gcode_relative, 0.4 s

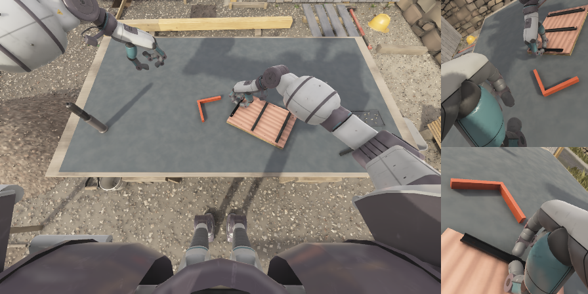R 667 -99 19, -8 8 -99, 53 85 3, 1, tips 24 43 133, 27 71 135, 9 56 79. L 679 282 245, 0 0 -100, -35 94 0, 10, tips 24 -36 134, 26 -80 135, 8 -54 93. Base. Head 0 68. Camera 130 0 725, 38 0 -93, 0 -100 0

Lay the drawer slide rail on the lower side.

T1 G91 G1 X0.1 Y-0.1 Z-3.8 A0.0 B0.0 C0.0 S0.2
